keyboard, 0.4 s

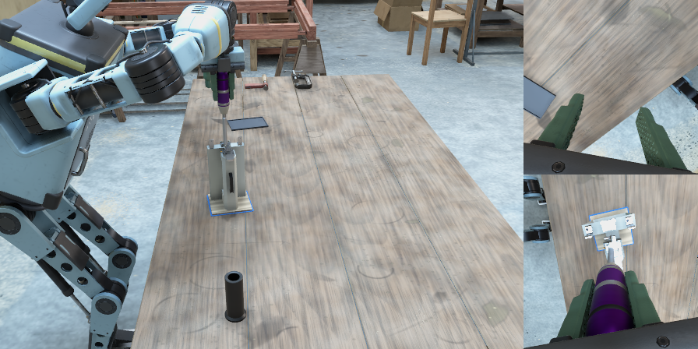R -107 483 1295, -1 100 2, 98 0 22, 31. L -156 568 1648, 1 100 -1, -80 0 -61, 58. Base. Camera 831, -1 49 87, 100 1 0

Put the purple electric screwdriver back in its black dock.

R> d2 r16 s28 x31
